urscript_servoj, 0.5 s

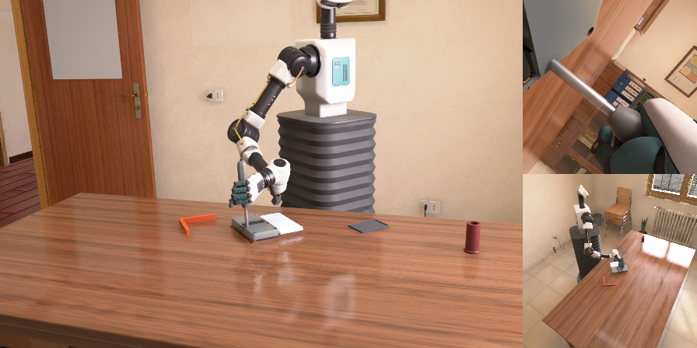R joints -20 36 88 -48 -74 19, 244 -624 135, -44 -89 -14, 90 -42 -14, 0, tips 35 64 103, 20 38 68, 5 36 68, -10 32 64, -22 31 61. Torso joints 405. Base. Camera 1779 -1394 653, -83 49 -25, 52 85 -4
servoj([-0.3563, 0.6280, 1.5289, -0.8350, -1.2941, 0.3287])
rq_move(255)
set_thumb([0.035, 0.064, 0.103])
set_index([0.020, 0.038, 0.068])
set_middle([0.005, 0.036, 0.068])
set_ring([-0.010, 0.032, 0.064])
set_little([-0.022, 0.031, 0.061])
set_torso([0.405])
set_base([0.000, 0.000, 0.0000])

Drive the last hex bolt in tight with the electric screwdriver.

servoj([-0.3519, 0.6182, 1.5105, -0.8527, -1.2900, 0.3237])
set_thumb([0.034, 0.065, 0.102])
set_index([0.021, 0.045, 0.059])
set_middle([0.005, 0.046, 0.058])
set_ring([-0.011, 0.043, 0.052])
set_little([-0.021, 0.039, 0.047])
set_base([0.000, 0.000, -0.0001])
